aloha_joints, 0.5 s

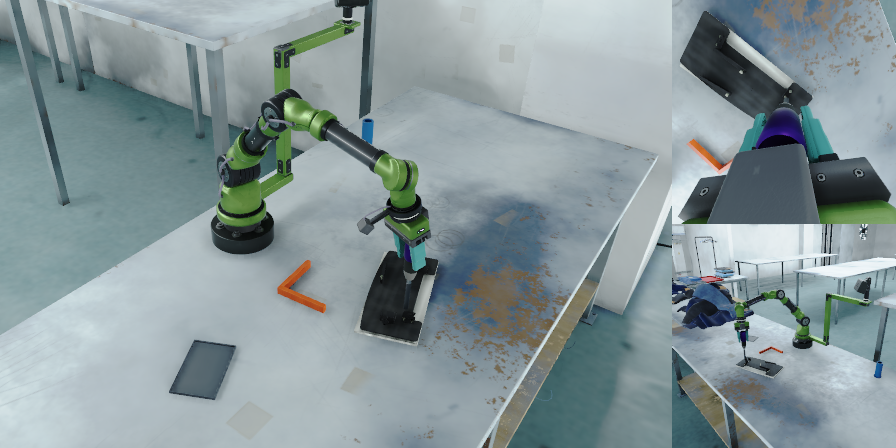R joints 18 37 14 66 -21 88 -101, 529 -39 199, 10 21 -97, 92 -39 1, 42. Camera 996 -1009 1005, -47 68 -56, 81 58 3
[0.309, 0.645, 0.249, 1.147, -0.373, 1.537, -1.756, 0.44]

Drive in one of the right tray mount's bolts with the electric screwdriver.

[0.312, 0.647, 0.252, 1.197, -0.348, 1.472, -1.735, 0.34]
